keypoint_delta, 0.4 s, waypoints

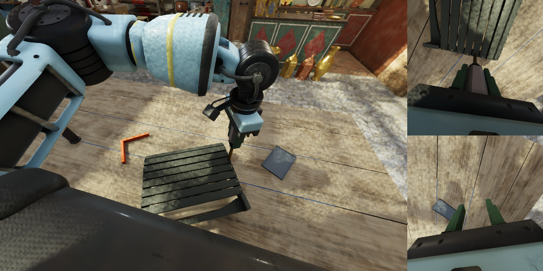R 507 282 114, 0 100 -1, 22 -1 -98, 46. L 91 315 251, 0 100 0, -21 0 98, 34. Base. Head 15 50. Camera 539, 0 77 64, 100 0 0

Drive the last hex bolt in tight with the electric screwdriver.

R500500500499499501499500501 L500503500507500468493500532 B500500500 E500500
